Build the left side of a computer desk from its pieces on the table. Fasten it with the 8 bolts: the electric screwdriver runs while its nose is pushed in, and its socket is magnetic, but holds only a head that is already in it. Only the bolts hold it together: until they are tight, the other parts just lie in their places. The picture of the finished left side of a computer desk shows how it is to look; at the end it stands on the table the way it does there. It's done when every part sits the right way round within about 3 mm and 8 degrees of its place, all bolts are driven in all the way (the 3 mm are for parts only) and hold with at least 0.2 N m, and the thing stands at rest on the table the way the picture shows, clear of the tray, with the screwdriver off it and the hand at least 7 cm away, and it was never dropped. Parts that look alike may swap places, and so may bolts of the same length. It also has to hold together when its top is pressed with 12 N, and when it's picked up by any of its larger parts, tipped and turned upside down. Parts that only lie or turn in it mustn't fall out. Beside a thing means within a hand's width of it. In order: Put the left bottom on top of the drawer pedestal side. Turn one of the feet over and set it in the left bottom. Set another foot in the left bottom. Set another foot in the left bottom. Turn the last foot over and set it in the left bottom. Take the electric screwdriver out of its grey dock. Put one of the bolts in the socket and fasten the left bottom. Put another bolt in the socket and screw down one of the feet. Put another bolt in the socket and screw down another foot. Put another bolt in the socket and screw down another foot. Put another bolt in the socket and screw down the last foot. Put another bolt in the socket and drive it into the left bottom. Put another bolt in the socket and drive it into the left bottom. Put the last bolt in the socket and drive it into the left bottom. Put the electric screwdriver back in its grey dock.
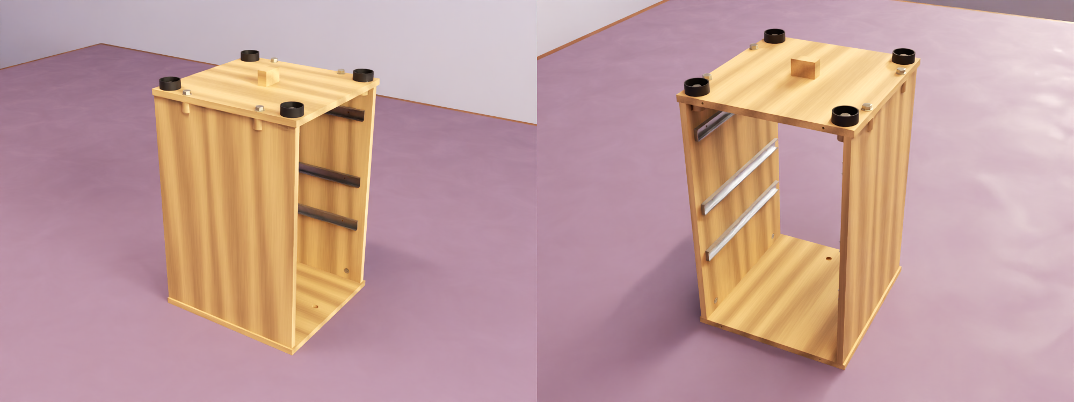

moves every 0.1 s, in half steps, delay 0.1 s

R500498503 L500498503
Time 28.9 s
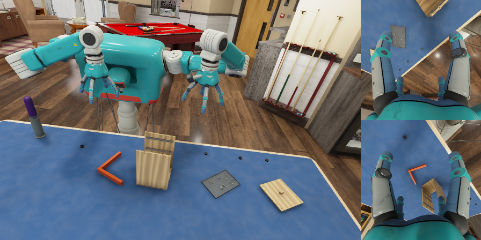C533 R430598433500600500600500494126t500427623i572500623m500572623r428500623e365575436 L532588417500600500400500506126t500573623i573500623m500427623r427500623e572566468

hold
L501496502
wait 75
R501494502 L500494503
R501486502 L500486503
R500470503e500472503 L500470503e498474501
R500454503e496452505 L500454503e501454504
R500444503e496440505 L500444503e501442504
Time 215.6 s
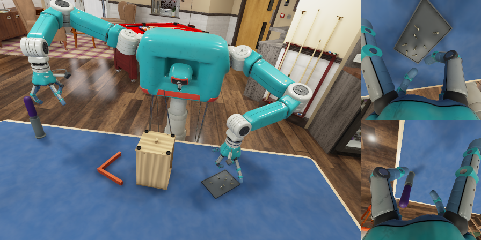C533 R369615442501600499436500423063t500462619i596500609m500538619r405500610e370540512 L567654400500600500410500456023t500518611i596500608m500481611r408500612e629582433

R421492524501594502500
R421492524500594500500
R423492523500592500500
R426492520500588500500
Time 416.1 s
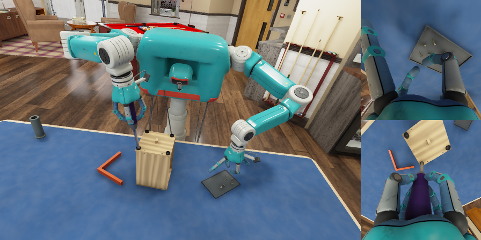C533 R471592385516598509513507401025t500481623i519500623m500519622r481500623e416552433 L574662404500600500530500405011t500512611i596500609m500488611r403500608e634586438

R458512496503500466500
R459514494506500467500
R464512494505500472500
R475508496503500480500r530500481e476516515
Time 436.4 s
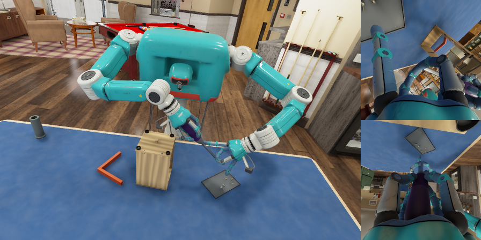C533 R527615400568572490555457572025t500481623i519500623m500519622r481500623e426589434 L553642397426567506479487403000t500504611i585500617m500495611r415500617e640590446

Ri471499482m499473484
Ri471499482m499473484
Ri471499482m499473484
Ri471499482m499473484
Ri471499482m499473484
Ri471499482m499473484r531499479
Ri471499482m499473484r531499479
Ri471499482m499473484
Ri471499482m499473484r531499480
Ri471499482m499473484r531499480 Lm500506495
Ri471499482m499473484r531499480
R501496502497498500500i471499482m499473484r531499480
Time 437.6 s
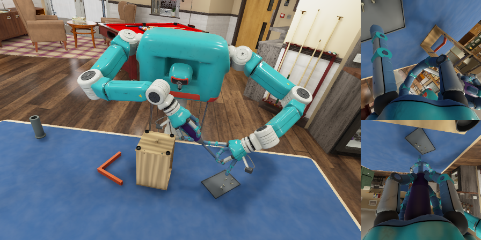C533 R527615400568572490555457572025t500481623i519500623m500519622r481500623e426589434 L553642397426567506479487403000t500504611i586500617m500495611r414500617e640590446

R500496503486486500500i471499482m499473484r531499480
R501496504468468503500i471499482m499473484r531499480
R501496504459460504500i471499482m499473484r531499480
R501496504459458504500i471499482m499473484r531499480
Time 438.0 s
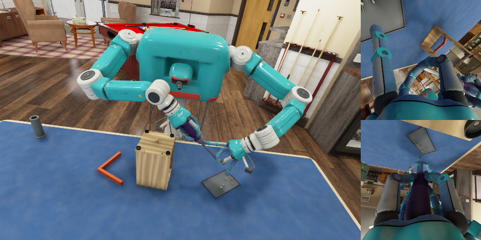C533 R527615400569572490547467582025t500481623i519500623m500519622r481500623e425589434 L553642397426567506479487403000t500504611i586500617m500495611r414500617e640590446

R501494502472472502500i471499482m499473484r531499480
Ri471499482m499473484r531499480
R503494500516516498500i471499482m499473484r531499480
R503494500541542496500i471499482m499473484r531499480
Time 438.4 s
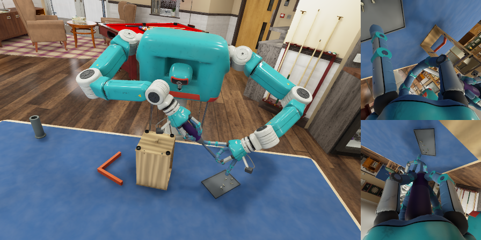C533 R527615400569571490529485595025t500481623i519500623m500519622r481500623e425588434 L553642397426567506479487403000t500504611i586500617m500495611r414500617e640590446

R500494500555554495500i471499482m499473484r531499480
R500496500557558494500i471499482m499473484r531499480
R500496500557558494500i471499482m499473484r531499480
R500496500555556495500i471499482m499473484r531499480
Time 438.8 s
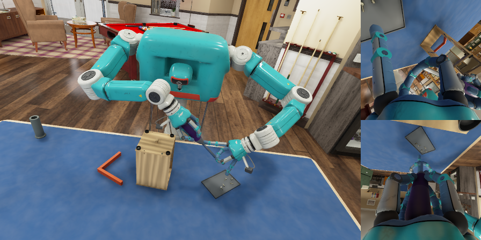C533 R527615400568573491561450562025t500481623i519500623m500519622r481500623e427590434 L553642397426567506479487403000t500504611i586500617m500495611r414500617e640590446

R498498501537538496500i471499482m499473484r531499480
Ri471499482m499473484r531499480
R500496503481482501500i471499482m499473484r531499480
R500496503453454504500i471499482m499473484r531499480
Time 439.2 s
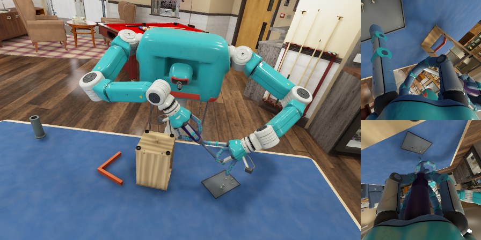C533 R527616400568573492570439537025t500481623i519500623m500519622r481500623e427591434 L553642397426567506479487403000t500504611i586500617m500495611r414500617e640590446

R501494504440440506500i471499482m499473484r531499480
R501494504437438508500i471499482m499473484r531499480
R502494503439440507500i471499482m499473484r531499480 Lm500505496
R501496502442442504500i471499482m499473484r531499480
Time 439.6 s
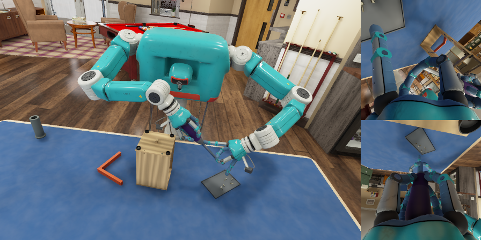C533 R528615400569572490545469584025t500481623i519500623m500519622r481500623e425589434 L553642397426567506479487403000t500504611i586500617m500496610r414500617e640590446

R501496502461460503500i471499482m499473484r531499480 Lm500504497
Ri471499482m499473484r531499480
R500494503519518499500i471499482m499473484r531499480 Lt500496497
R500496503548548495500i471499482m499473484r531499480 Li500500499m500505497r499500500
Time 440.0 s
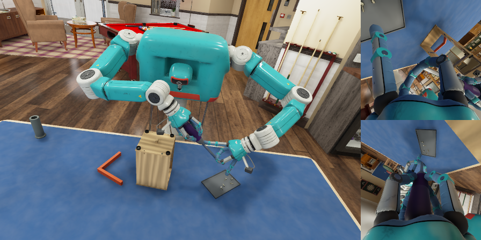C533 R528616400570571490524490596025t500481623i519500623m500519622r481500623e425588434 L553642397426567506479487403000t500504611i586500617m500496610r414500617e640590446

R501496502561564493500i471499482m499473484r531499480 Lr501500500
R501494502564566494500i471499482m499473484r531499480 Lm500504497
R501494502566566493500i471499482m499473484r531499480 Lm500505497r501500501
R501496502563566492500i471499482m499473484r531499480 Li503500498r505500503
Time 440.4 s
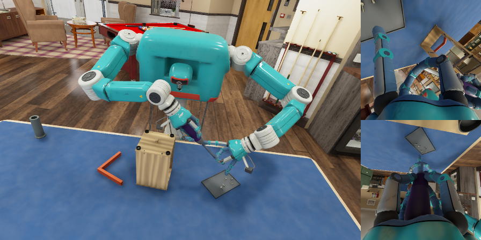C533 R528616400568573491558454567025t500481623i519500623m500519622r481500623e427590434 L553642397426567506479487403000t500503610i583500619m500496610r415500617e640590446

R501496502544546496500i471499482m499473484r531499480 Li503500498r505500503
R501494502516516498500i471499482m499473484r531499480 Lr502500501
R501496502484484502500i471499482m499473484r531499480 Li502500499r502500501
R500496503458460503500i471499482m499473484r531499480 Lr502500501
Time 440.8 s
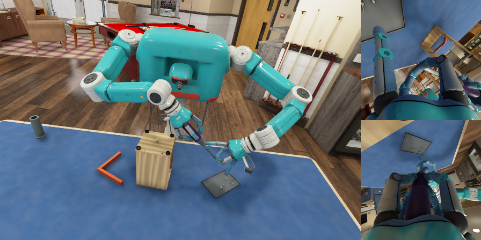C533 R528616400568573492572437530025t500481623i519500623m500519622r481500623e428592434 L553642397426567506479487403000t500503610i583500619m500496610r419500619e640590446

R500496503451450503500i471499482m499473484r531499480
R501496502453454504500i471499482m499473484r531499480 Lr502500501
R501496502471470504500i471499482m499473484r531499480 Lr502500501
Ri471499482m499473484r531499480
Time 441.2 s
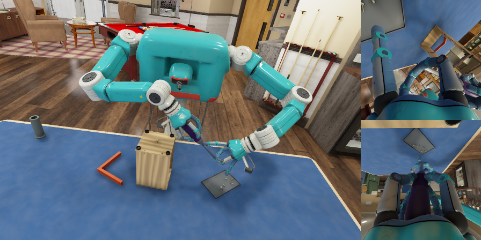C533 R528616400568572491558454567025t500481623i519500623m500519622r481500623e427591434 L553642397426567506479487403000t500503610i585500618m500496610r421500620e640590446

Ri471499482m499473484r531499480
Ri471499482m499473484r531499480
Ri471499482m499473484r531499480e509528509 Lr501500500
R501496502499500498500i471499482m499473484r531499480
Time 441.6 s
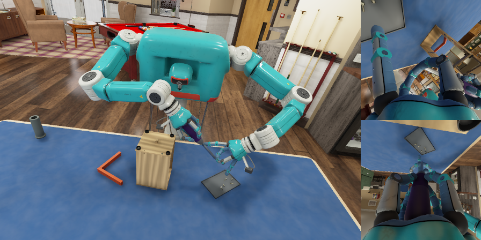C533 R528616400568573491555458572025t500481623i519500623m500519622r481500623e427592435 L553642397426567506479487403000t500503610i585500618m500496610r422500621e640590446

Ri471499482m499473484r531499480 Lr501500500
Ri471499482m499473484r531499480 Lr502500501
Ri471499482m499473484r531499480 Lm500504497
Ri471499482m499473484r531499480 Lt500497498i501500499r499500500
Ri471499482m499473484r531499480 Lt500498499i502500499m500503498r497500498
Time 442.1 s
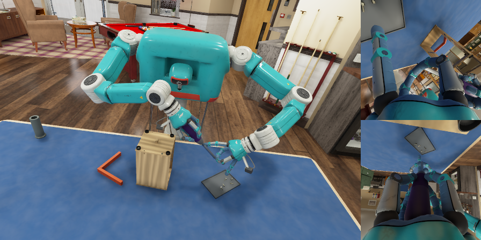C533 R528616400568572491555457572025t500481623i519500623m500519622r481500623e428594435 L553642397426567506479487403000t500503610i585500618m500496610r424500622e640590446

Ri471499482m499473484r531499480 L500498503i503500498r496500498
Ri471499482m499473484r531499480 Li501500499r495500497
Ri471499482m499473484r531499480 L501500502i502500499r495500498
Ri471499482m499473484r531499480 L506502501i502500498r496500498
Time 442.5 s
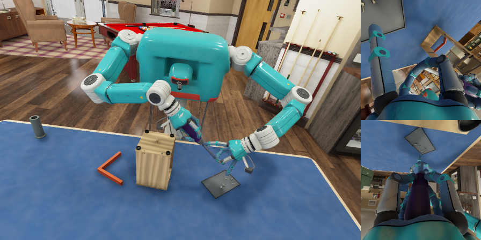C533 R528616400568572491555457572025t500481623i519500623m500519622r481500623e428594435 L553642397426567506479487403000t500503611i586500616m500496610r419500619e640590446

Ri471499482m499473484r531499480 L508504501i501500499m500502499r497500498
Ri471499482m499473484r531499480 L513508501
Ri471499482m499473484r531499480 L516512501i498500501r498500498
Ri471499482m499473484r531499480 L517514500r498500499
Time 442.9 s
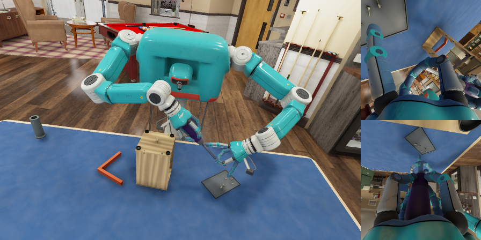C533 R528616400568572490555457572025t500481623i519500623m500519622r481500623e428594435 L555645397426567506479487403000t500503611i587500616m500496610r416500617e640591447

R500494503i471499482m499473484r531499480 L514512500
Ri471499482m499473484r531499480 L510506500
Ri471499482m499473484r531499480 L506500501
Ri471499482r531499480 Li501500500
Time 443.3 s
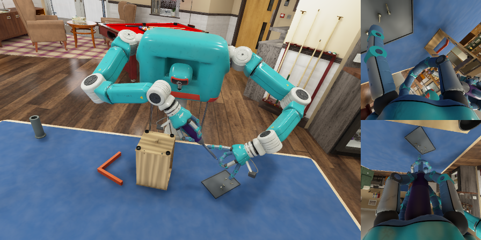C533 R528616400569572490555457572025t500481623i519500623m500519622r481500623e428594435 L558647397426567506479487403000t500503611i585500617m500496610r414500617e640592448

Ri471499482r531499480
Ri471499482r531499480 L500496503r499500499
Ri471499482r531499480 Li501500499
Ri471499482r531499480 Li503500498
Ri471499482r531499480 Li502500498
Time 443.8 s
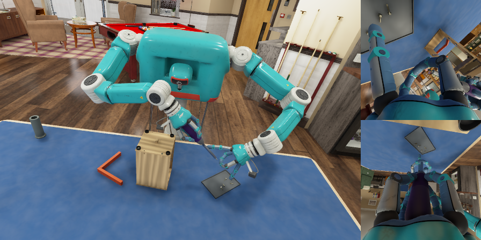C533 R528616400569572490555457572025t500481623i519500623m500519622r481500623e428594435 L558647397426567506479487403000t500503611i587500616m500496610r414500616e641592448

Ri471499482r531499480 Li501500499
Ri471499482r531499480
Ri471499482r531499480 Li498500501
Ri471499482r531499480
Ri471499482r531499480
Ri471499482r531499480
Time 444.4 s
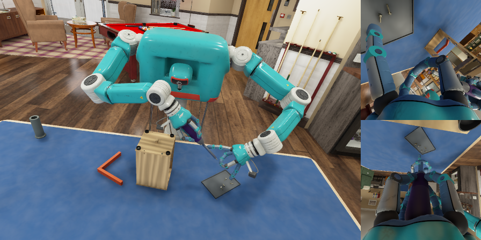C533 R528616400569572490555457572025t500481623i519500623m500519622r481500623e428594435 L558647397426567506479487403000t500503611i586500616m500496610r413500616e641592448

Ri471499482r531499480
Ri471499482r531499480
Ri471499482r531499480
Ri471499482r531499480
Ri471499482r531499480
Ri471499482r531499480
Ri471499482r531499480
Ri471499482r531499480
Ri471499482r531499480
Ri471499482r531499480
Ri471499482r531499480
Ri471499482r531499480
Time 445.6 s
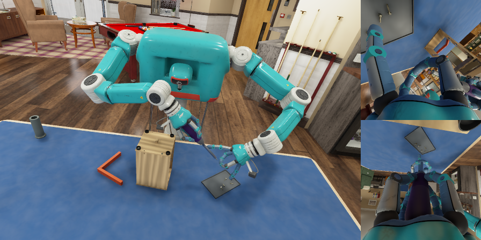C533 R528616400569572490555457572025t500481623i519500623m500519622r481500623e428594435 L558647397426567506479487403000t500503611i586500616m500496610r413500616e641592448

Ri471499482r531499480
Ri471499482r531499480
Ri471499482r531499480
Ri471499482r531499480
Ri471499482r531499480
Ri471499482r531499480
Ri471499482r531499480
Ri471499482r531499480
Ri471499482r531499480
Ri471499482r531499480
Ri471499482r531499480
Ri471499482r531499480
Ri471499482r531499480
Ri471499482r531499480
Ri471499482r531499480
Ri471499482r531499480
Ri471498482r531499480
Ri471498482r531499480
Ri471498482r531499480
Ri471498482r531499480
Ri471498482r531499480
Ri471498482r531499480
Ri471498482r531499480
Ri471498482r531498480
Ri471498482r531498480
Ri471498482r531498480
Ri471498482r531498480
Ri471498482r531498480
Ri471498482r531498480
Ri471498482r531498480
Ri471498482r531498480
Ri471498482r531498480
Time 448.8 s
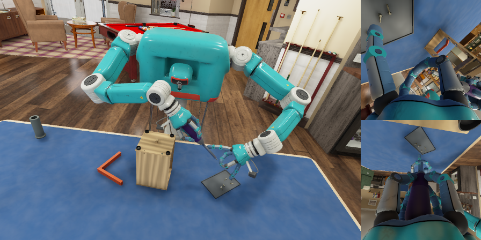C533 R528616400569572490555457572025t500481623i519500623m500519622r481500623e428594435 L558647397426567506479487403000t500503611i586500616m500496610r413500616e641592448

Ri471498482r531498480
Ri471498482r531498480
Ri471498482r531498480
Ri471498482r531498480
Ri471498482r531498480
Ri471498482r531498480
Ri471498482r531498480
Ri471498482r531498480
Ri471498482r531498480
Ri471498482r531498480
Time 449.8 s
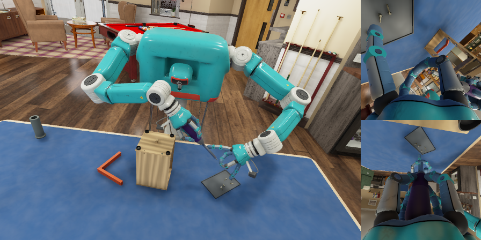C533 R528616400569572490555457572025t500481623i519500623m500519622r481500623e428594435 L558647397426567506479487403000t500503611i586500616m500496610r413500616e641592448

Ri471498482r531498480
Ri471498482r531498480
Ri471498482r531498480
R498494501i471498482r531498480 L501494502
R490486503i471498482r531498480 L510488500t500500499i503500498m500501499r498500499
R481474504i471498482r531498480 L522480499502500499500t500503500i507500495m500498500r493500495
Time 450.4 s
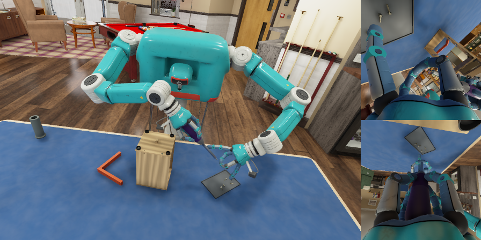C533 R528616400569572491555457572025t500481623i519500623m500519622r481500623e427594435 L558647397426567506479487403000t500503611i586500616m500496610r413500616e641592449

R466456504502502503500i471498482r531498480 L533474501507494493500t500509501i508500494m500492501r492500494
R457438501506506508500i471498482r531498480 L541476503513486484500i507500494m500492501r493500494
R457424494512514521500i471498482r531498480 L538492505520474473500t500506500i505500496m500493501
R464416487518520532500i471498482r531498480 L529512506526464464500
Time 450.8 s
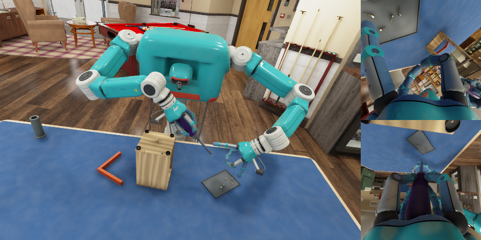C533 R520606400565576491559458568025t500481623i519500623m500519622r481500623e423585433 L566643397432573506486495401008t500511612i594500610m500490611r406500610e644584449

R473412480523526540500i471498482r531498480 L523524505529456458500
R481416477524532544500i471498482r531498480 L522528507528452456500
R483422476521534547500i471498482r531498480 L520528508523448457500
R480432472516534547500i471498482r531498480 L521530509519446455500
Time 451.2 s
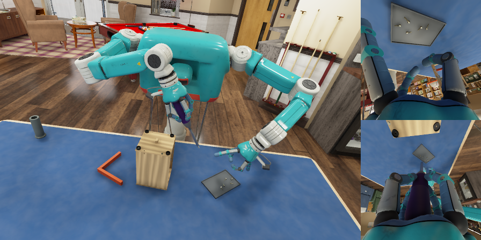C533 R513589395537593494583470547025t500481623i519500623m500519622r481500623e435562427 L571649398456590504521515403011t500512611i597500608m500487611r404500608e642578445

R477454467511534544500i471498482r531498480 L520528508515444455500
R471474462509532540500i471498482r531498480 L519528506510444456500
R469492466506526533500i471498482r531498480 L517530507505448462500
R474504474503520525500i471498482r531498480e535474505 L515530507502454469500
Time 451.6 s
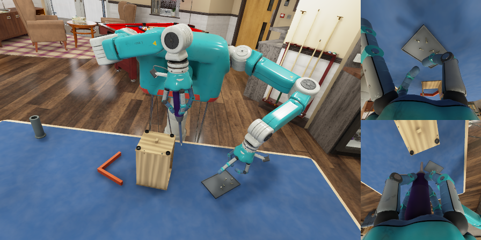C533 R507582387505600498597495523025t500481623i519500623m500519622r481500623e448549428 L576657399486599501562510422012t500512611i597500608m500487611r404500608e637579439

R485510486500512514500i471498482r531498480 L509524506499470478500
R494510495499504506500i471498482r531498480e507490503 L505516504499484488500
Ri471498482r531498480 L502508503e494506495
Ri471498482r531498480
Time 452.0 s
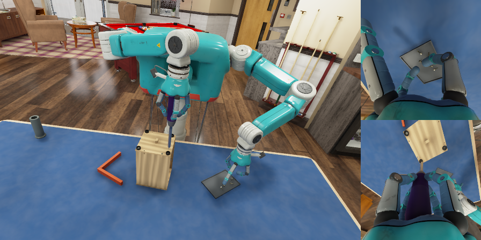C533 R504585384496600499599504516025t500481623i519500623m500519622r481500623e450547429 L579662400500600500577500436012t500512611i597500608m500487611r404500608e634581437

Ri471498482r531498480
Ri471498482r531498480
Ri471498482r531498480 L501498502
Ri471498482r531498480
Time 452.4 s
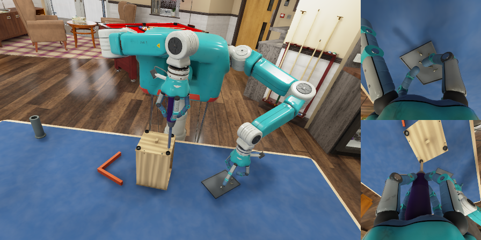C533 R504585384496600499599504516025t500481623i519500623m500519622r481500623e450546428 L578662399500600500576500436012t500512611i597500608m500487611r404500608e634581437

Ri471498482r531498480
Ri471498482r531498480
Ri471498482r531498480
Ri471498482r531498480
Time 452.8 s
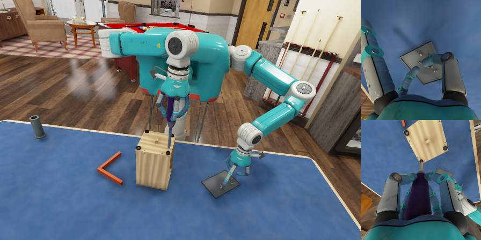C533 R504585384496600498599504516025t500481623i519500623m500519622r481500623e450546428 L579662399499600500576500436012t500512611i597500608m500487611r404500608e634580437

Ri471498482r531498480
Ri471498482r531498480
Ri471498482r531498480
Ri471498482r531498480
Ri471498482r531498480
Ri471498482r531498480
Ri471498482r531498480
Ri471498482r531498480
Ri471498482r531498480
Ri471498482r531498480
Ri471498482r531498480
Ri471498482r531498480
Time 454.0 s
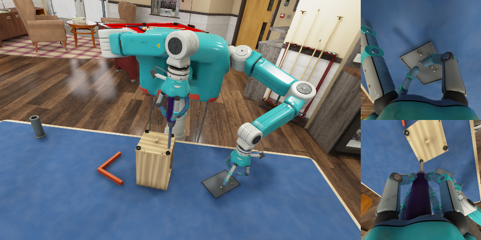C533 R504585384496600498599504516025t500481623i519500623m500519622r481500623e450546428 L579662399499600500576500436012t500512611i597500608m500487611r404500608e634580437

Ri471498482r531498480
R501496502i471498482r531498480
R500498500i471498482r531498480
R500500500i471498482r531498480
R498504501i471498482r531498480
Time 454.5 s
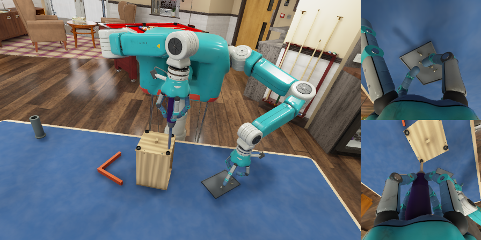C533 R504585384496600498599504516025t500481623i519500623m500519622r481500623e450546428 L579662399499600500576500436012t500512611i597500608m500487611r404500608e634580437

R498506501i471498482r531498480
R498506501i471498482r531498480
R498506501i471498482r531498480
R501506502i471498482r531498480
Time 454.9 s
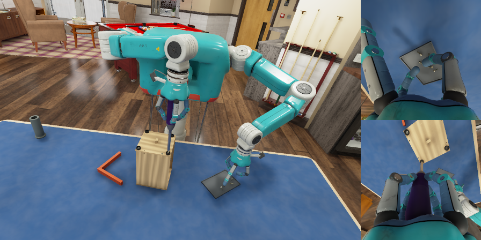C533 R504587383496600498599504516025t500481623i519500623m500519622r481500623e450548428 L579662399499600500576500436012t500512611i597500608m500487611r404500608e634580437

R501504502i471498482r531498480
Ri471498482r531498480
R501502502i471498482r531498480
Ri471498482r531498480
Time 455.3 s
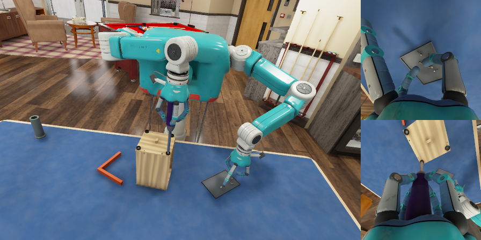C533 R504588383496600498599504516025t500481623i519500623m500519622r481500623e450548428 L579662400499600500576500436012t500512611i597500608m500487611r404500608e634581437

Ri471498482r531498480
Ri471498482r531498480
Ri471498482r531498480
Ri471498482r531498480
Ri471498482r531498480
Ri471498482r531498480
Ri471498482r531498480
Ri471498482r531498480
R500504503i471498482r531498480
R498506504i471498482r531498480
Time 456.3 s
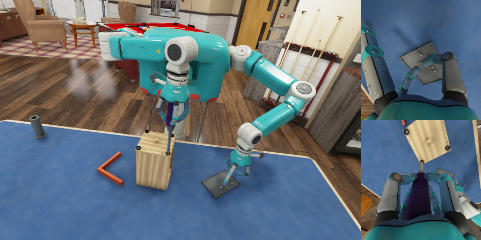C533 R504589383496600498599504516025t500481623i519500623m500519622r481500623e450548428 L579662400499600500576500436012t500512611i597500608m500487611r404500608e634581437

Ri471498482r531498480
R497504502i471498482r531498480
Ri471498482r531498480
R498496501i471498482r531498480
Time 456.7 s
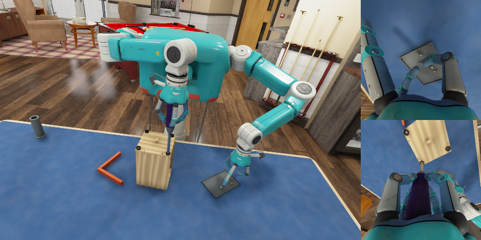C533 R504590383496600498599504516025t500481623i519500623m500519622r481500623e449549428 L579662399499600500576501436012t500512611i597500608m500487611r404500608e634581437

R502496499i471498482r531498480
Ri471498482r531498480
R503496500i471498482r531498480
R502496503i471498482r531498480
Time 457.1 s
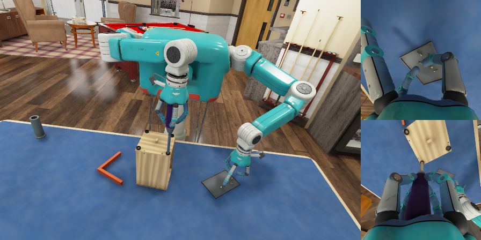C533 R504590383496600499599504516025t500481623i519500623m500519622r481500623e450549428 L579662399499600500576500436012t500512611i597500608m500487611r404500608e634581437

Ri471498482r531498480
R501496504i471498482r531498480
R501496504i471498482r531498480
Ri471498482r531498480
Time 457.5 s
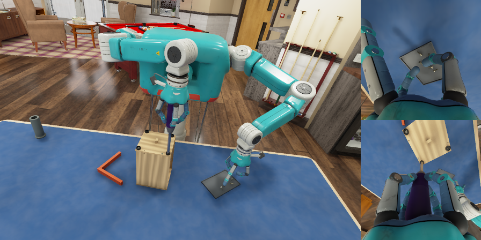C533 R504590383496600498599504516025t500481623i519500623m500519622r481500623e450549428 L579662399499600500576500436012t500512611i597500608m500487611r404500608e634581437

Ri471498482r531498480
R500496500i471498482r531498480
Ri471498482r531498480
Ri471498482r531498480
R501496502i471497482r531498480
Ri471497482r531498480
Ri471497482r531498480
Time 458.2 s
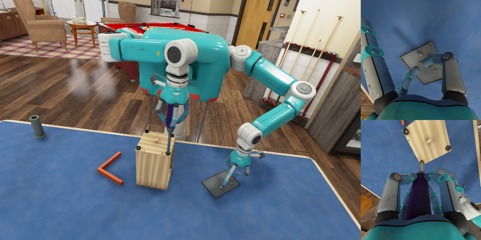C533 R504590383496600499599504516025t500481623i519500623m500519622r481500623e450549428 L579662399499600500576500436012t500512611i597500608m500487611r404500608e634581437

Ri471497482r531498480
Ri471497482r531498480
Ri471497482r531498480
Ri471497482r531498480
Ri471497482r531498480
Ri471497482r531497480
Ri471497482r531497480
Ri471497482r531497480
R500494503i471497482r531497480
R500496503i471497482r531497480
R501500502i471497482r531497480
R501502502i471497482r531497480
R500506503i471497482r531497480
R500508503i471497482r531497480
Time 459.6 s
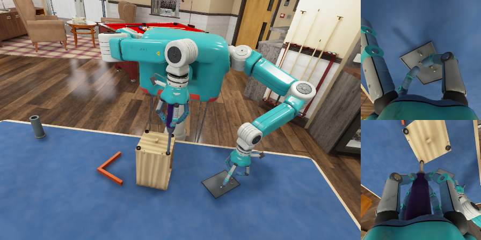C533 R504590383496600498599504516025t500481623i519500623m500519622r481500623e450550428 L579662400499600500576500436012t500512611i597500608m500487611r404500608e634581437

Ri471497482r531497480
R498504501i471497482r531497480
Ri471497482r531497480
R499504498i471497482r531497480
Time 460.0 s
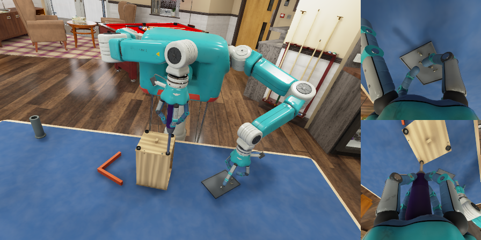C533 R504591383496600498599504516025t500481623i519500623m500519622r481500623e450550428 L579662400499600500576500436012t500512611i597500608m500487611r404500608e634581437

R500504497i471497482r531497480
R502504499i471497482r531497480
R503504500i471497482r531497480
R502504503i471497482r531497480
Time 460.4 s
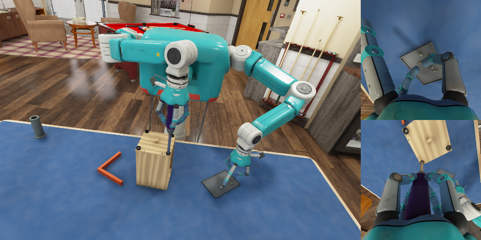C533 R504591383496600498599504516025t500481623i518500623m500519622r481500623e450550428 L579662400499600500576500436012t500512611i597500608m500487611r404500608e634581437

Ri471497482r531497480
R501504504i471497482r531497480
R498504504i471497482r531497480
R498506504i471497482r531497480
